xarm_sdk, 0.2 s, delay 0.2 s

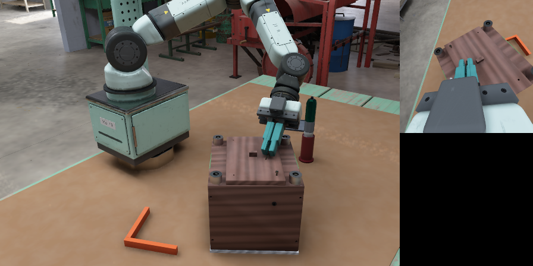R 506 -45 217, 21 -79 -57, -97 -26 -1, 7. Camera 890 -694 634, -61 66 -45, 75 66 -4
arm.set_servo_cartesian([506.3, -44.7, 217.4, -179.5, -55.0, -75.6])
arm.set_gripper_position(65)

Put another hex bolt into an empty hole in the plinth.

arm.set_servo_cartesian([506.1, -45.2, 224.9, -179.8, -54.8, -75.3])
arm.set_gripper_position(2)
